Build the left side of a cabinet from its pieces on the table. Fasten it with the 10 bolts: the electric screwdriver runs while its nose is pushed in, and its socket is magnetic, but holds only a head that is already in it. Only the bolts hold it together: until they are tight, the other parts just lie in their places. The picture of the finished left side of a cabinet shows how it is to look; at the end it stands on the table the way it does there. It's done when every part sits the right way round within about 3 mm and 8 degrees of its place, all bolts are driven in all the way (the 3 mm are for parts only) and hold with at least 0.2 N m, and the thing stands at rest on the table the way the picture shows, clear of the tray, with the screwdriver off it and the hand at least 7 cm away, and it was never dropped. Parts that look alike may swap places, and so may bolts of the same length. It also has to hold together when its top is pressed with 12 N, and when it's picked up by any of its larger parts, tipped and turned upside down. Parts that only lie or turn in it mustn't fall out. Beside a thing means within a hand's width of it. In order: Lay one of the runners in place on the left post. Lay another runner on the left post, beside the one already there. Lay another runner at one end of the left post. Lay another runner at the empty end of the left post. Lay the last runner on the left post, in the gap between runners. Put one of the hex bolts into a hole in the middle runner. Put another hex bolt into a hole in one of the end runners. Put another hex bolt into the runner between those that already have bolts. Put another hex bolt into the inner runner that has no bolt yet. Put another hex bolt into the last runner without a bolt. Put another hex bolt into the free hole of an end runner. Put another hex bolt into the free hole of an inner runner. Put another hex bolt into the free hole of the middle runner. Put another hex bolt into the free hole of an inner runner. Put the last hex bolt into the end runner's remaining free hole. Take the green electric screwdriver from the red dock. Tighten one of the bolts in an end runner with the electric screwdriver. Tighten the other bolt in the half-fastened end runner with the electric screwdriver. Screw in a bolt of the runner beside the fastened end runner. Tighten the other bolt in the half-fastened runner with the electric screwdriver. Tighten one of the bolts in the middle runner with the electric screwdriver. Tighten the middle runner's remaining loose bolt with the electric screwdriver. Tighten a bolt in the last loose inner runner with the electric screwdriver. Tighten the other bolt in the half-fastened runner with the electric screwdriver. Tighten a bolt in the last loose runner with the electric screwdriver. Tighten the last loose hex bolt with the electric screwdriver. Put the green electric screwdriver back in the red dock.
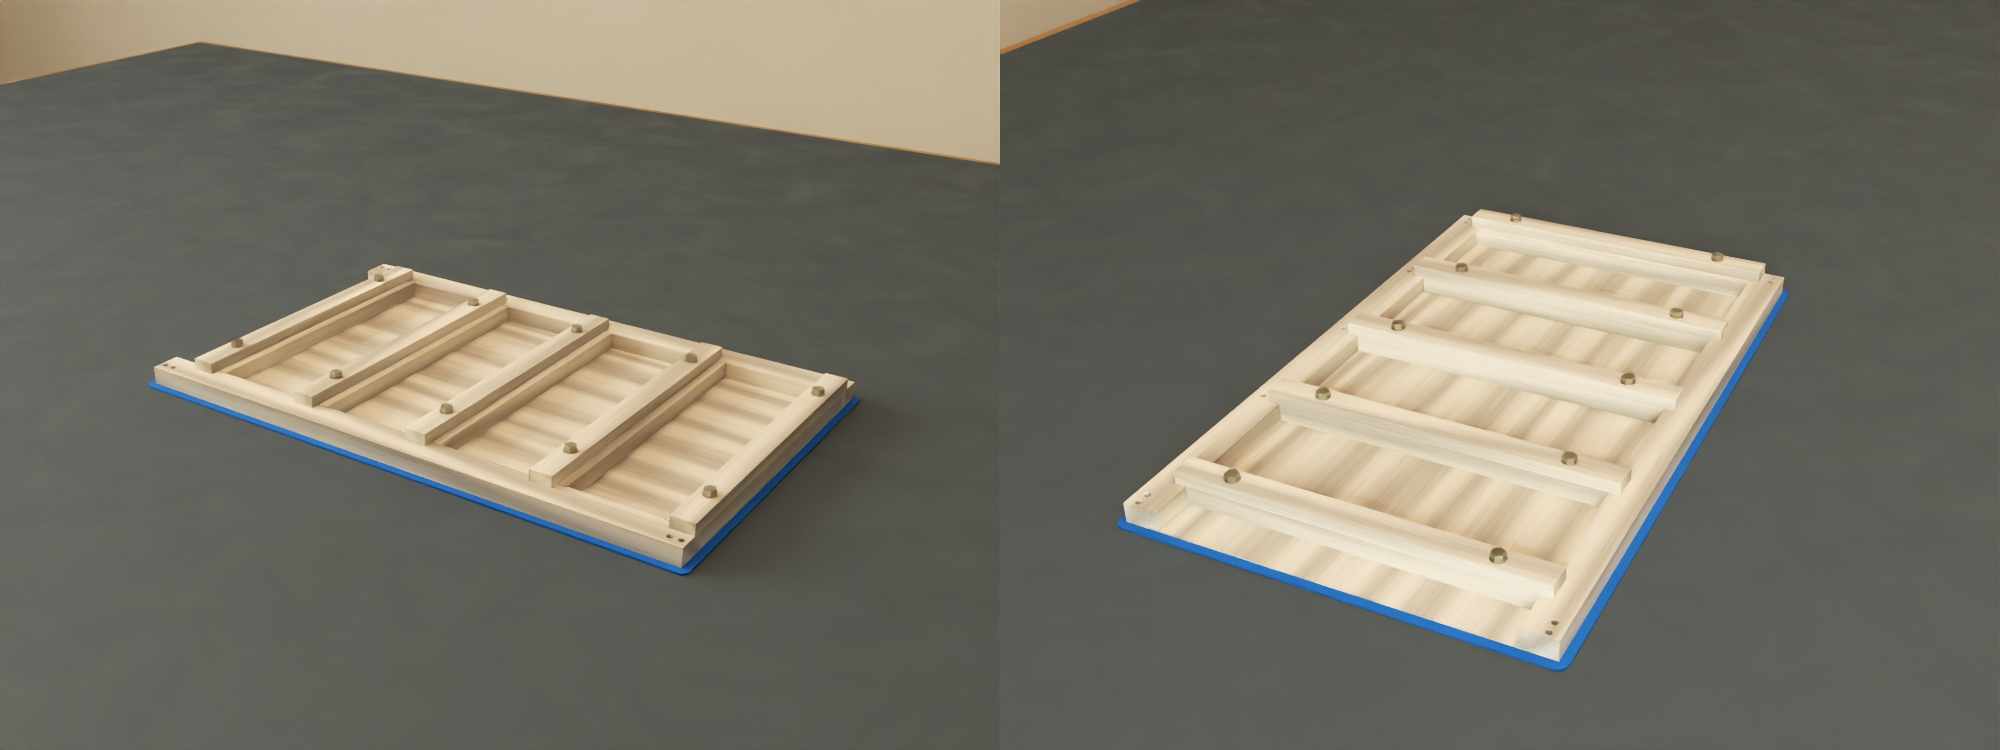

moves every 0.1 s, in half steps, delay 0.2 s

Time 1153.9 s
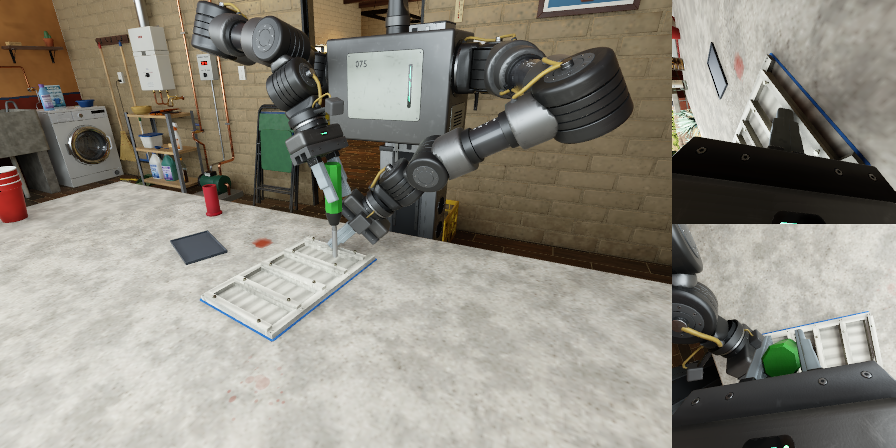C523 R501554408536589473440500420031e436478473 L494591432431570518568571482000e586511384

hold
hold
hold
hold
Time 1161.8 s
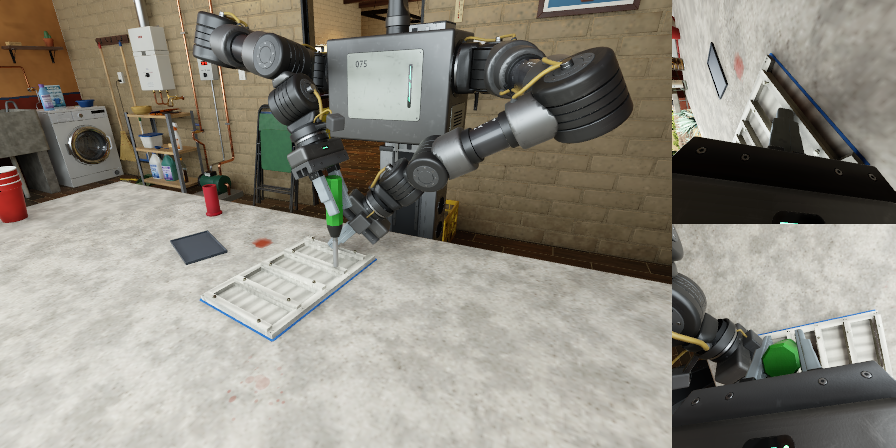C523 R501560408536589473440500420031e436483472 L494591432431570518568571482000e586511384

R497510500
hold
R497512500
hold
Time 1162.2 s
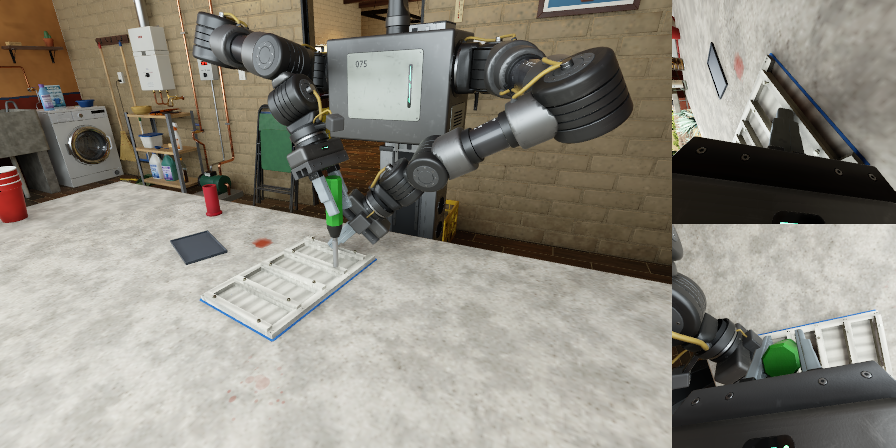C523 R501560408536589473440500420030e436483472 L494591432431570518568571482000e586511384

hold
hold
hold
R499510499
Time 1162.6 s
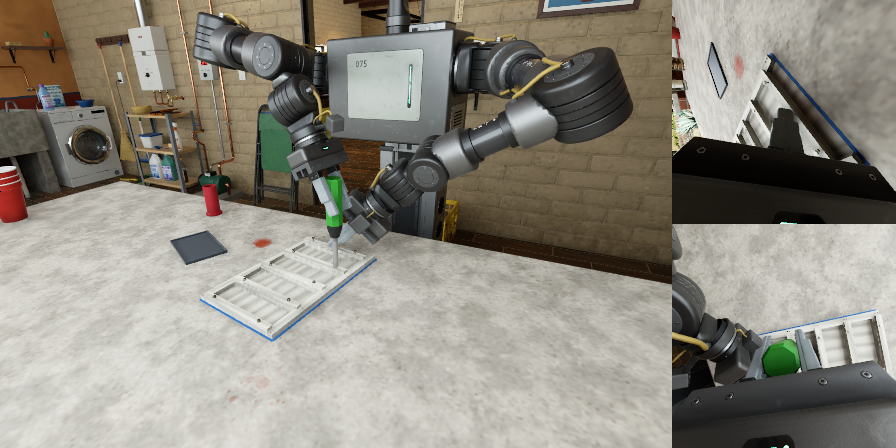C523 R501561408536589473440500420030e436483472 L494591432431570518568571482000e586511384

R499510499
hold
R497510500
hold
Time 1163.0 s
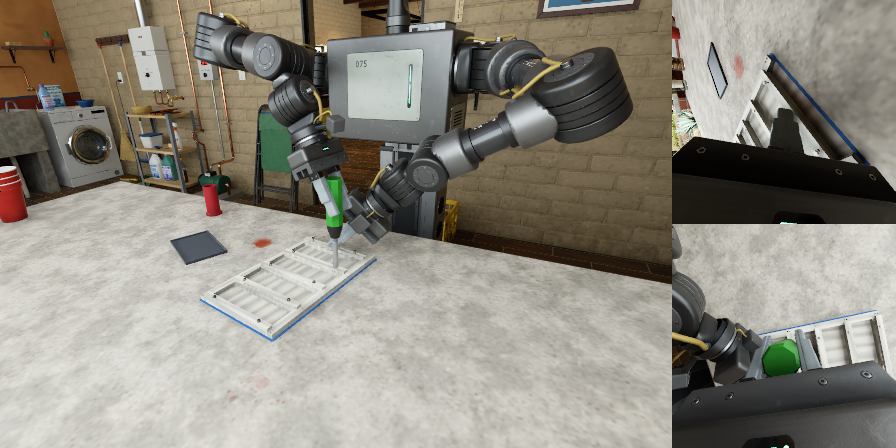C523 R501561408536589473441500420030e436483471 L494591432431570518568571482000e586511384

hold
hold
hold
hold
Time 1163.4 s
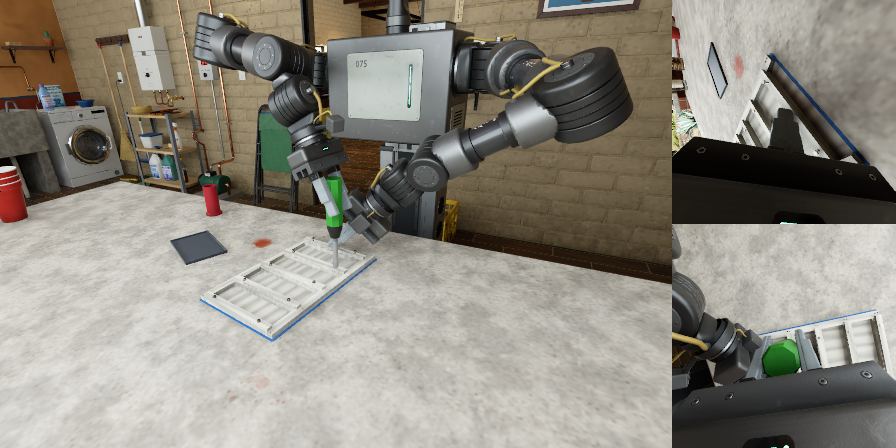C523 R501561408536589473440500420030e436483472 L494591432431570518568571482000e586511384

hold
hold
hold
hold
